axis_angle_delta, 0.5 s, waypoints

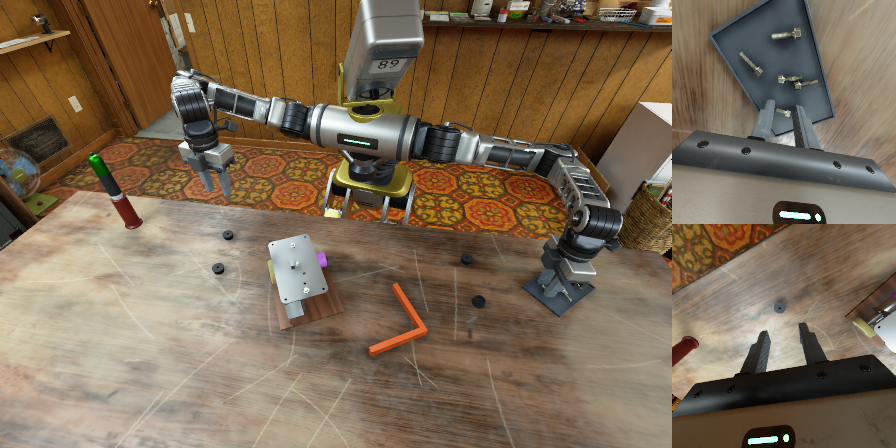R 380 -280 172, 0 0 -100, 0 100 0, 41. L 283 537 16, 0 0 -100, 97 24 0, 27. Base. Camera 871 215 635, -69 -25 -68, -34 94 -1

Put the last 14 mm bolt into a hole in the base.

left position: 0.0 0.0 2.8; rotation: 0.51 -0.80 -0.31 0.1; gripper: 3.6
base: 0.0 0.0 0.0
